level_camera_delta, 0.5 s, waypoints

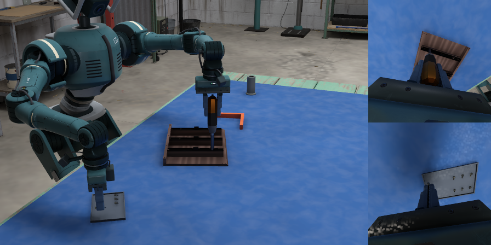R -239 702 1175, 1 100 1, -16 -1 99, 2. L 86 577 1554, 0 100 1, -100 0 -4, 32. Base. Camera 747, -1 37 93, 100 1 0

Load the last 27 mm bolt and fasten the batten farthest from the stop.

R505499512501480494499 L498502500501500499469 B500500500
